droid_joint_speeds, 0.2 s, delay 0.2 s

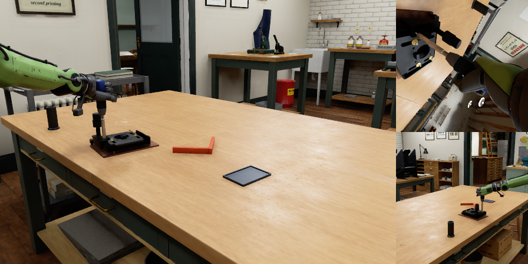R joints -21 13 93 3 -80, 453 -279 193, 80 -58 -17, 55 81 -18, 0, tips 36 61 104, 19 35 72, 6 34 72, -9 29 68. Torso joints 908. Base. Camera -475 -916 389, 89 34 -29, 36 -93 -1

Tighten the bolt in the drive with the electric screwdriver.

[0.03, 0.00, -0.06, 0.03, 0.00, 1.00, 0.000, 0.000, 0.000, 0.000, 0.000, 0.000, 0.000, 0.000, 0.000, 0.000, 0.000, 0.000, 0.000, 0.000, 0.000, 0.00]
